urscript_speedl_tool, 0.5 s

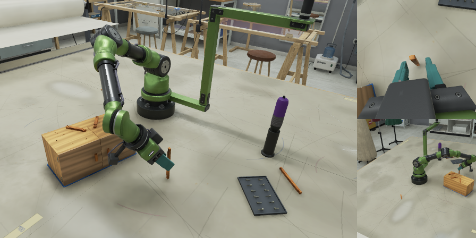R -8 511 624, 55 77 32, 51 0 -86, 40. Camera 1348, 3 51 86, 100 -6 0

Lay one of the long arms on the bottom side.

speedl(in_tool([-0.006, 0.001, -0.004, 0.01, 0.47, 0.00]), a=5)
rq_move(169)
